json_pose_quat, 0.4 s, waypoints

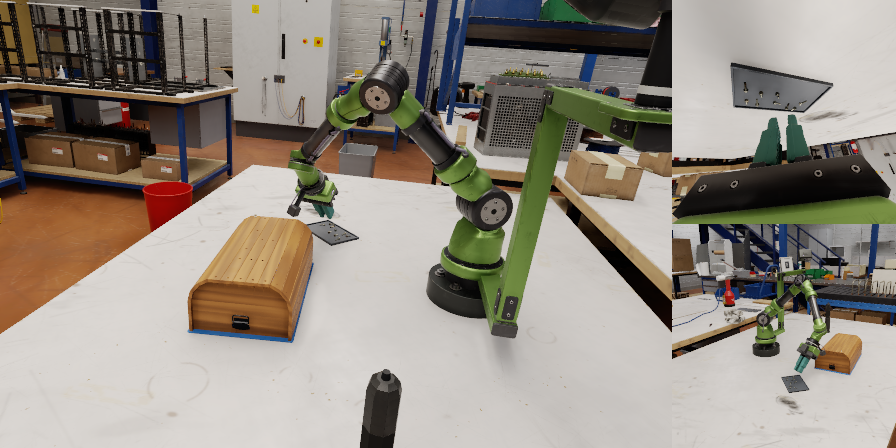R 363 -236 70, -19 -61 -77, 96 -27 -2, 13. Camera 163 890 493, 14 -92 -37, -98 -18 7
{"arm": {"position": [0.363, -0.236, 0.070], "rotation": [0.199, 0.746, 0.572, -0.278], "gripper": 0.013}}

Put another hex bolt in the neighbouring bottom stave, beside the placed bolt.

{"arm": {"position": [0.354, -0.245, 0.021], "rotation": [0.221, 0.741, 0.562, -0.293]}}
